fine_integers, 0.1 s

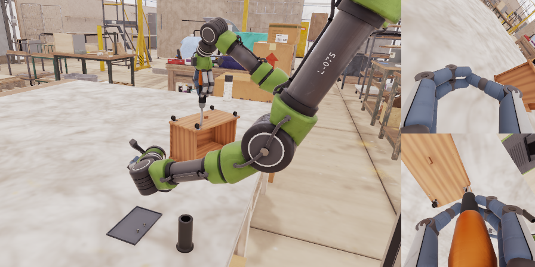R 630 -150 323, -1 -1 -100, -89 46 1, 19, tips 0 -18 145, 12 20 146, -12 17 147. L 698 129 127, 82 -40 -42, -16 -86 49, 0, tips 0 5 130, 12 -4 130, -12 -5 131. Base. Camera 69 776 565, 48 -80 -35, -85 -53 4
63024,-14960,32339,16229,-26688,59,1917,0,-1776,14477,1152,1979,14606,-1152,1723,14667,69781,12929,12710,22755,1368,12691,0,0,456,12978,1151,-368,13022,-1152,-458,13118,0,0,0

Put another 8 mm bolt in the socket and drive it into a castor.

63148,-14925,32161,16232,-26698,67,417,0,136,13665,1152,206,13831,-1151,78,14061,69767,12931,12721,22763,1356,12689,44,0,429,12980,1152,-374,13011,-1152,-332,13083,-11,16,5
